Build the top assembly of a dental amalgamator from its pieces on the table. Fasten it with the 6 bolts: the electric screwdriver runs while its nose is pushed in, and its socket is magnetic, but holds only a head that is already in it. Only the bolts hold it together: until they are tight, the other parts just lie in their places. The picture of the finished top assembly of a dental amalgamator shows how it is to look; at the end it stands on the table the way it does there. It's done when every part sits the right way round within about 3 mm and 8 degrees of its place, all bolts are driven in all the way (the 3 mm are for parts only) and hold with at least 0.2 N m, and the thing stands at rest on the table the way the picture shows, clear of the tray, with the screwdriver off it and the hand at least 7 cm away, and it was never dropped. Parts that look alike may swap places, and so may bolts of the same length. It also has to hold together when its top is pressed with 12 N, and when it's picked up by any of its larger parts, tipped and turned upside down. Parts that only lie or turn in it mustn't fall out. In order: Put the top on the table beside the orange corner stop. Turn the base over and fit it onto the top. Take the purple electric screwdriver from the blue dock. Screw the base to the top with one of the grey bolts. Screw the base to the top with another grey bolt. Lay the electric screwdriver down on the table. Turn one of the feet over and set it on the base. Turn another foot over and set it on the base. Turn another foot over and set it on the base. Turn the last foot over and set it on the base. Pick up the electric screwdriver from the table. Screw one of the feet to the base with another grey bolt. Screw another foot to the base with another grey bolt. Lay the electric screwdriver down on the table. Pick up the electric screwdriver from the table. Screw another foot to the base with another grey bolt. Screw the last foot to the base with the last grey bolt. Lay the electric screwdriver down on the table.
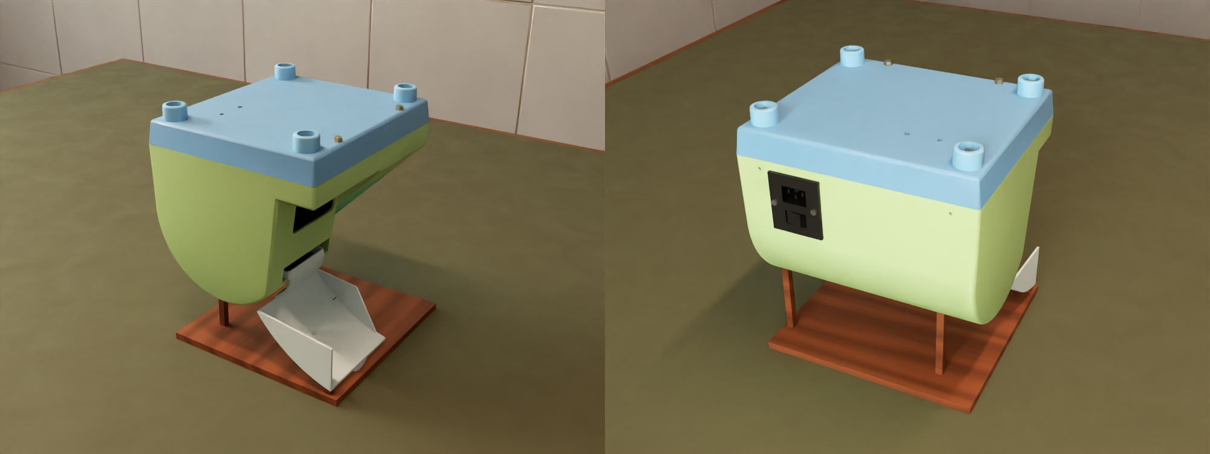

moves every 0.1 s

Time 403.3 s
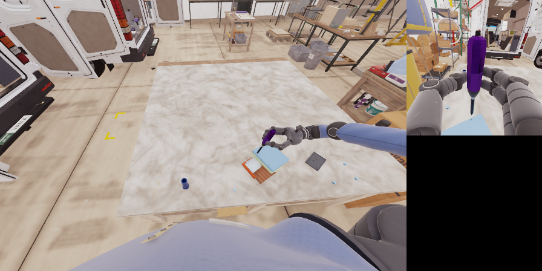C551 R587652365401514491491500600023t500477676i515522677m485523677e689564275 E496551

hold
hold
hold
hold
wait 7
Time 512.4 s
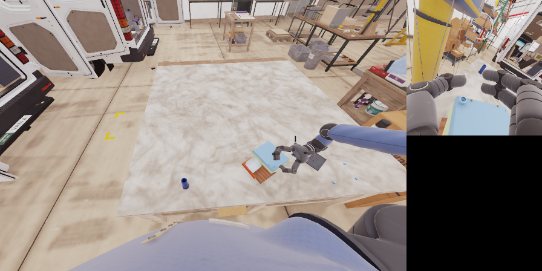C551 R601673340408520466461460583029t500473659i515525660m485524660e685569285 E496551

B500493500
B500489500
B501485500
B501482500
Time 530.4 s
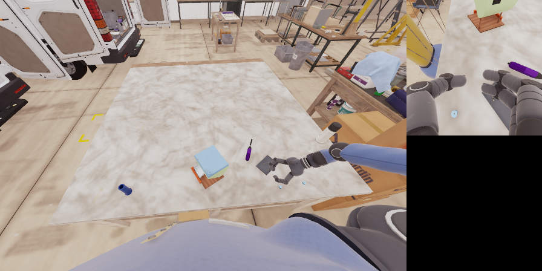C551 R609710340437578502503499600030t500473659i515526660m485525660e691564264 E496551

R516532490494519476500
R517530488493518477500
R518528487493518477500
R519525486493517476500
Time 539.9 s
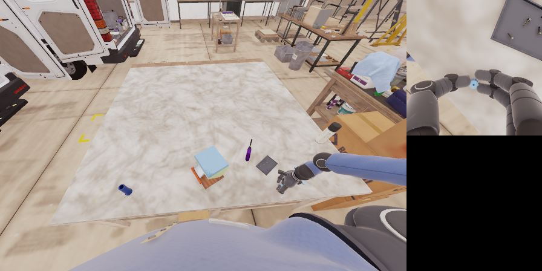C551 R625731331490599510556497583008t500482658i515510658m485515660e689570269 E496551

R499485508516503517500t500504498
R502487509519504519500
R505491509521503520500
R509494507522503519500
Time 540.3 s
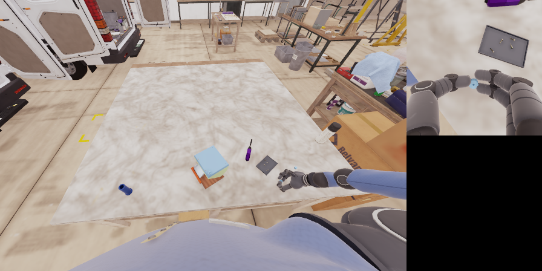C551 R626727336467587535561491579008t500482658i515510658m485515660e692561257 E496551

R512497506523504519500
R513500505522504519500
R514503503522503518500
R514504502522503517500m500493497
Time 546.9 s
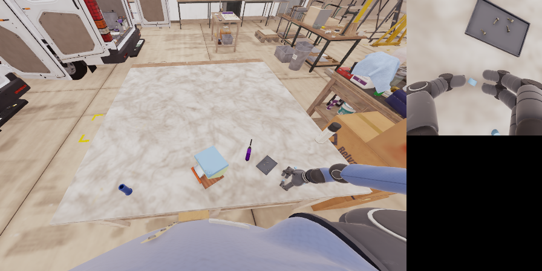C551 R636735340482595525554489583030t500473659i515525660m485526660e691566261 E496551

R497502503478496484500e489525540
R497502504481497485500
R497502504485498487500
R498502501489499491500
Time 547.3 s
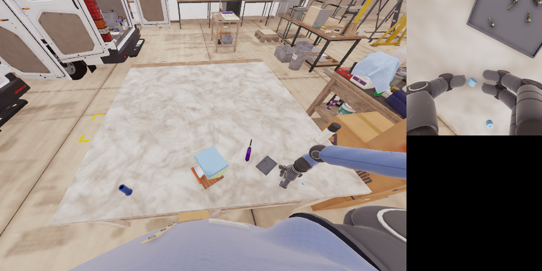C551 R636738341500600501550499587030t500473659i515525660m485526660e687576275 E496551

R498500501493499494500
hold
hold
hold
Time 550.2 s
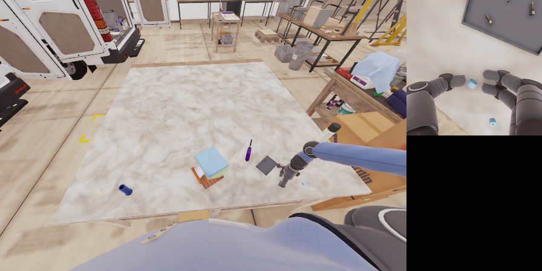C551 R636739341503600496557502582030t500473659i515525660m485526660e685580281 E496551

R498503498500508500500
R499503499500504500500
R499504499
R499498499i500501501
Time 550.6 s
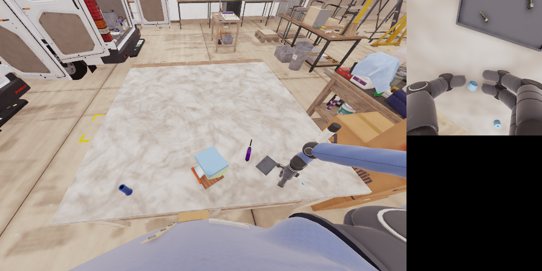C551 R636740341502600496562502578030t500473658i515524659m485525660e685581281 E496551

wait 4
Ri500501501
Rt500502500i500499501m500498500
Rt500505500i500496501m500495500
Rt500505500i500495500m500495500
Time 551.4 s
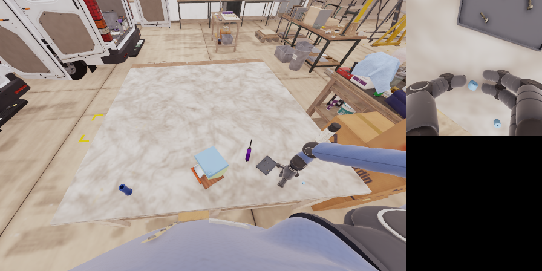C551 R636740341502600496562502579027t500475659i515524660m485524660e685581281 E496551

Rt500504500i500495500m500495500
Rt500503500i500495500m500495500
Ri500495500m500495500
Rt500503500i500495500m500495500
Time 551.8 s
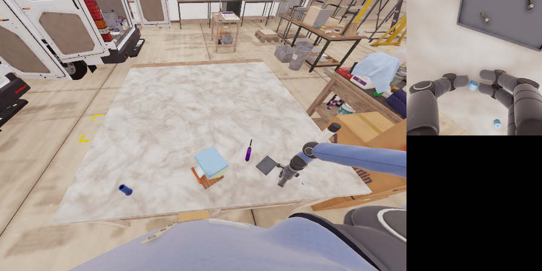C551 R636740341502600496562502579016t500479659i515518660m485518660e685581281 E496551

Rt500503500i500495500m500495500
Rt500504500
Rt500500499i500501500m500499499
Rt500502498i500500499m500498498
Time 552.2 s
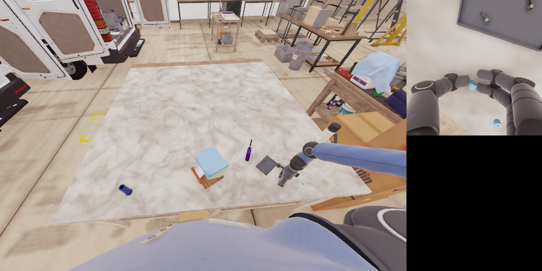C551 R636740341502600496562502579011t500481659i515514660m485515661e685581281 E496551

R499499499t500503497i500498498m500496497
Rt500504498
Rt500505498i500496499m500495498
hold
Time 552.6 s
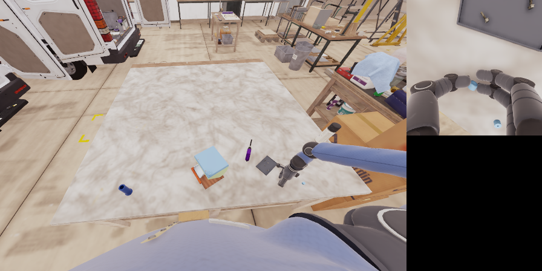C551 R636740341502600496562502579009t500482658i515512658m485515660e685581281 E496551

Rm500494498
hold
Ri500499500m500493498
hold
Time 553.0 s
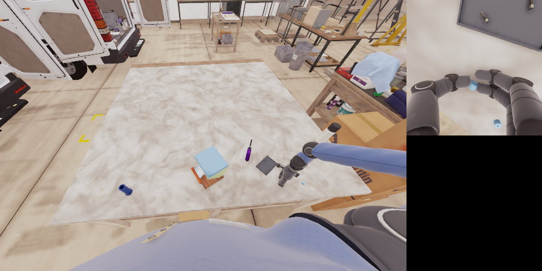C551 R636740341502600496562502579007t500483658i515510658m485515660e685581281 E496551

Rt500504498m500493497
hold
hold
Rt500504499
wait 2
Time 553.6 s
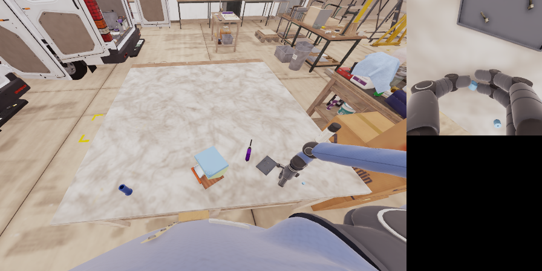C551 R636740341502600496562502579007t500483658i515509658m485515660e685581281 E496551

Rm500493497
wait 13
Rm500492496
hold
hold
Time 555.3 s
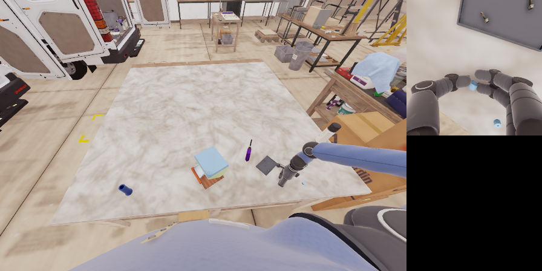C551 R636740341502600496562502579007t500483658i515509658m485515660e685581281 E496551

hold
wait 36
R499497499
R499494499
R498488499501499501500
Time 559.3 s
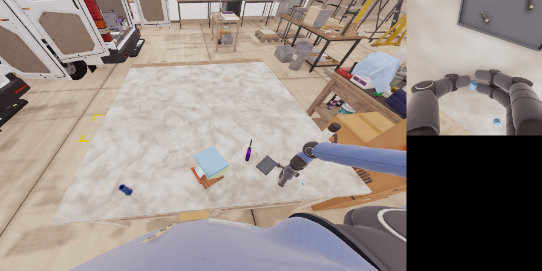C551 R636739341502600496562502579007t500483659i515509658m485514660e685581280 E496551

R495481499502497503500
R491472500504494506500
R486465501506492509500
R481461502509490512500
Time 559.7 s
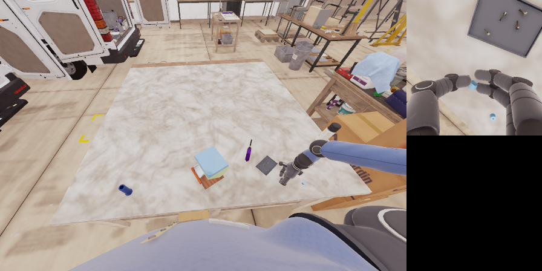C551 R632729341495600501555502583007t500483659i515509658m485514660e688573273 E496551

R475459503511488514500
R470458503512487515500
R467460502512488516500
R465462503512490516500
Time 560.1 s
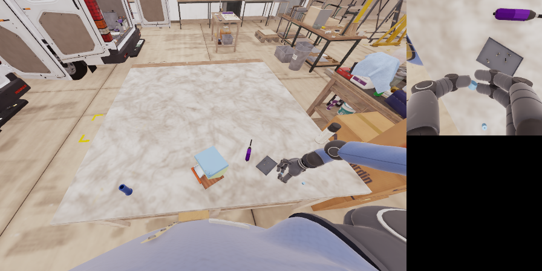C551 R620712343474595514540497592007t500483659i515509658m485514660e692562261 E496551

R464461505512491516500
R461463506513492515500
R458466506513493514500
R457468505512495514500
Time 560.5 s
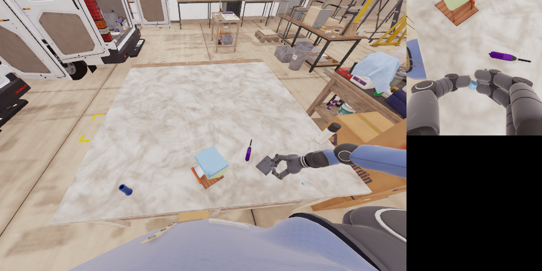C551 R603697346454585526530487595007t500483659i515509658m485514660e693555254 E496551

R457470506512496514500
R456472506513497514500
R455472506513498513500
R454474506512500512500
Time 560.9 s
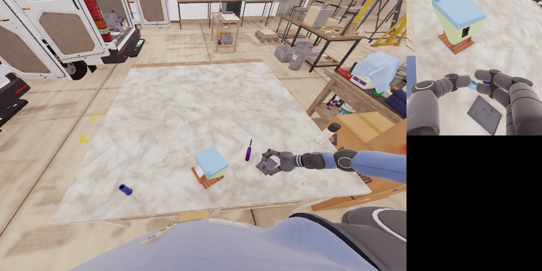C551 R585684349438569537528476593007t500483659i515509658m485514660e693554253 E496551

R453476506512501512500
R451479506512502512500
R449481506512504511500
R447482507511505511500
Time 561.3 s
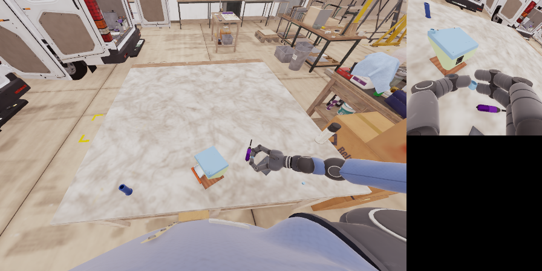C551 R564675353430552549535466587007t500483659i515509658m485514660e692562259 E496551

R448483507511506510500e493533526
R448485507511507509500
R445485508511509509500
R446488506510511509500
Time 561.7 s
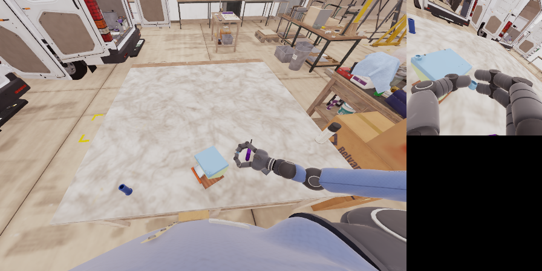C551 R542667357429535562548459578007t500483659i515509658m485514660e688578271 E496551

R449491505509511508500
R451494504508512507500
R454496502506512506500
R457498501505513505500
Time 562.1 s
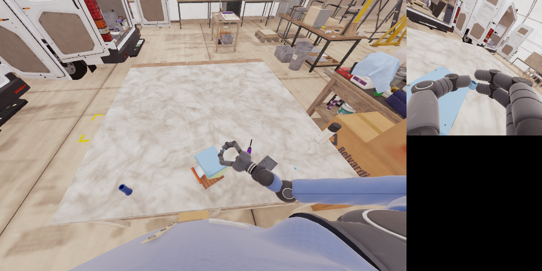C551 R523664360437521575563457565007t500483659i515509658m485514660e676606283 E496551

R460500502505513504500
R463502502504513503500e451569510
R464504502502514502500
R466506502501514502500
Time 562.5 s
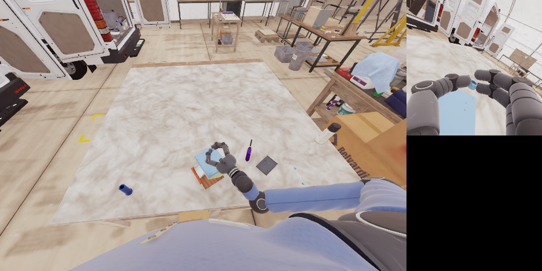C551 R508665362451514586575458550007t500483659i515509658m485514660e656635288 E496551

R468509502501514502500
R470510501500514501500e438564482
R472512501499515500500e435562471
R474515501498515500500
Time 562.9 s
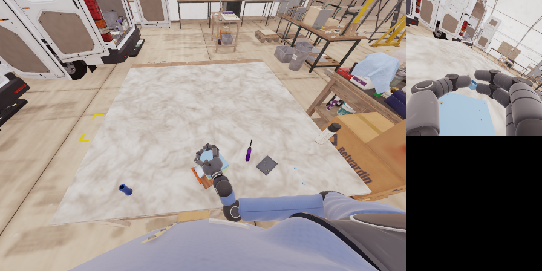C551 R497670363468514594584459535006t500483659i515509658m485514660e631662282 E496551

R475518500497515500500
R478521500496514500500e437542468
R483522500496512500500e446535460
R489520500498508499500e463525460
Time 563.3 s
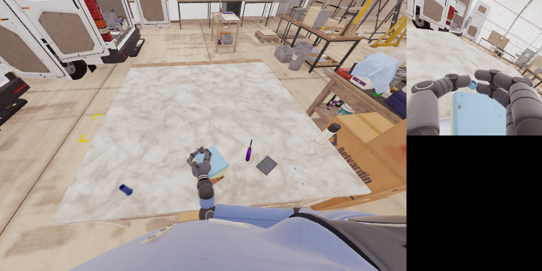C551 R489678364485518597590461521006t500483659i515509658m485514660e606679269 E496551

R494516499499505499500e477515465
R498511499e489508474
R499507499e496504482
R499503499
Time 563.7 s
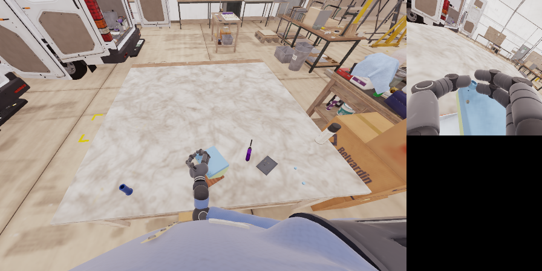C551 R488684365490519598590460517006t500483659i515509658m485514660e599684258 E496551

hold
R499499499500500500500
hold
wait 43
R499500499
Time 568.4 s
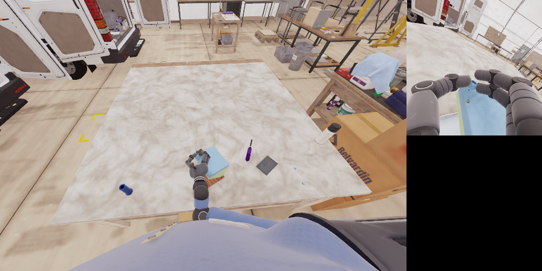C551 R488684365490519598590460517006t500483659i515509658m485514660e599684258 E496551

R499502500e500500494
R499503501e499501489
R498504500
R499505500e500500493
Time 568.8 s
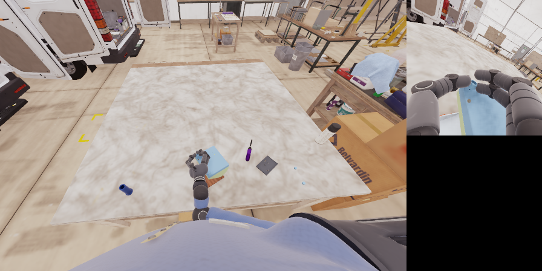C551 R488686365490519598590460517006t500483659i515509658m485514660e598685255 E496551

R499504501
R499503501e500501492
R499503500e498502488
R499502499e498502486
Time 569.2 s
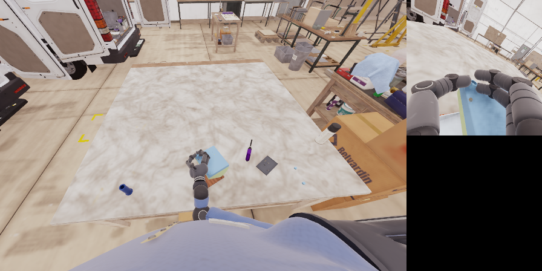C551 R488688366490519598590460517006t500483659i515509658m485514660e598685251 E496551

R499500499e498501486
R499499499t500505498i500499500e503499504
hold
Rm500492496
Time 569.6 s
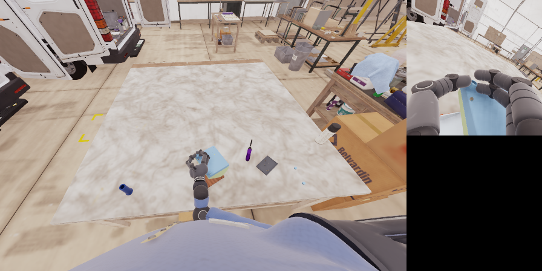C551 R488688366490519598590460517006t500483659i515509658m485514660e598685250 E496551

hold
hold
hold
Rt500503499m500495498
Rt500501500m500499500
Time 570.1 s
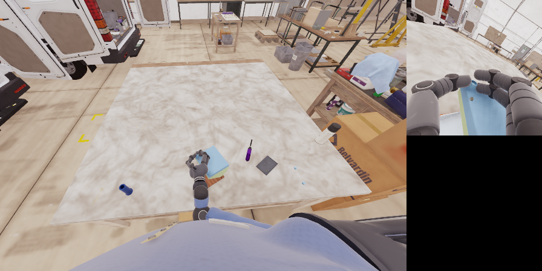C551 R488688366490519598590460517006t500483659i515508658m485514660e598685250 E496551

Rt500499500i500501500m500501500
Rt500498499i500503500m500502499
Rt500496499i500504500m500503499
Rt500494500i500508501m500505500
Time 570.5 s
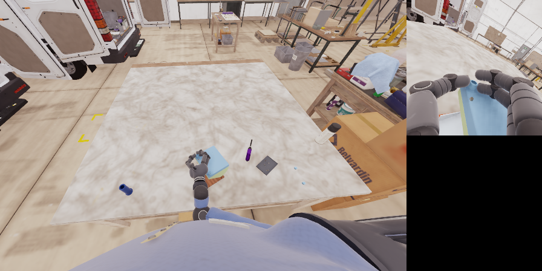C551 R488688366490519598590460517012t500480659i515511658m485517660e598685250 E496551

Rt500491500i500512501m500509500
Rt500495500i500511502m500507500
Ri500508501
Ri500504501
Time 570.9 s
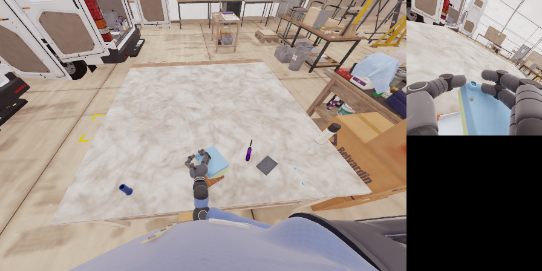C551 R488688366490519598590460517028t500473659i515523660m485524660e598685250 E496551

hold
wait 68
R499497499
R500494499
R502489499500499500500
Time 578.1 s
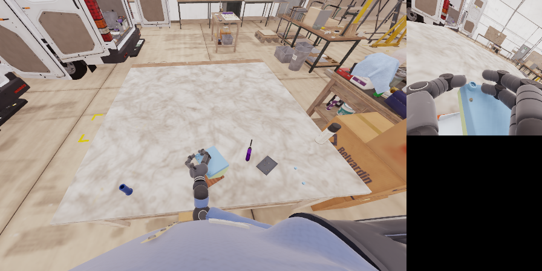C551 R488687366490519598590460517029t500473659i515524660m485525660e598685250 E496551

R505484498500498499500
R512479497501496497500
R519475496501494495500
R527474495501492494500e555475512
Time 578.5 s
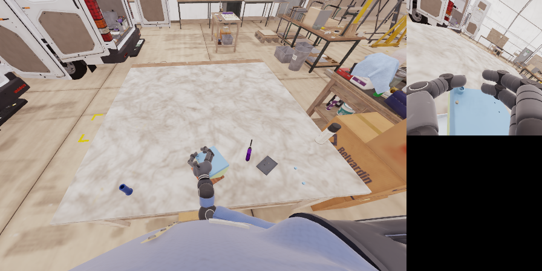C551 R493679365485519597587457522029t500473659i515524660m485525660e607682251 E496551

R535476494500490494500t500499500i500501500m500501500
R541480493500489493500e574460495
R545484492499489493500i500501500e573457474
R546487491498489493500e571451468
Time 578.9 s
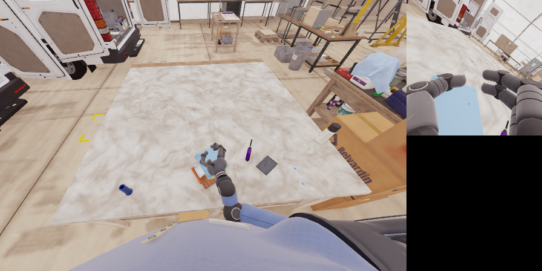C551 R509670362473523594578449535030t500473659i515525660m485525660e634667248 E496551

R547488492498490494500e571442472
R543493493498491495500e563441481
R538497494497493495500
R535500494497494495500
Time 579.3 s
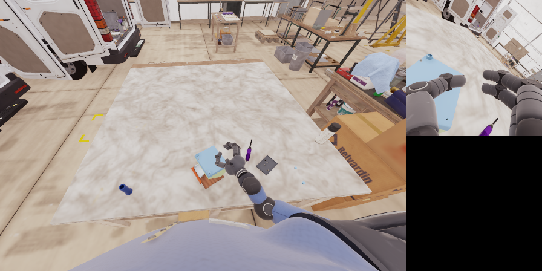C551 R528667360464529589569444546030t500473659i515525660m485526660e659644241 E496551

R535499494497494496500
R536501493496494496500
R536502492496494495500
R536502492496494495500
